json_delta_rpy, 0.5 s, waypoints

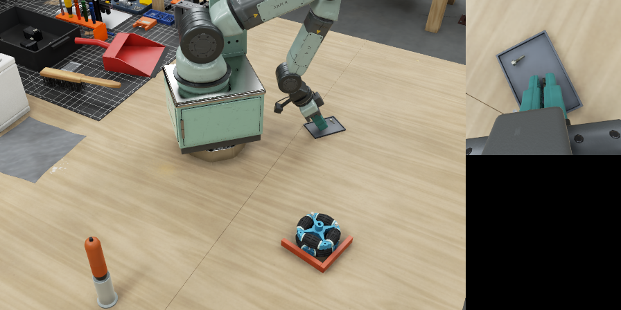R 34 348 23, 9 54 -84, 99 -16 0, 8. Camera 1254 -290 1082, -72 20 -66, 27 96 0

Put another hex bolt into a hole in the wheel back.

{"arm": {"position": {"x": 7.0, "y": 2.7, "z": 19.4}, "rotation": {"roll": 0.1, "pitch": 0.3, "yaw": -0.7}, "grip": 0.06}}
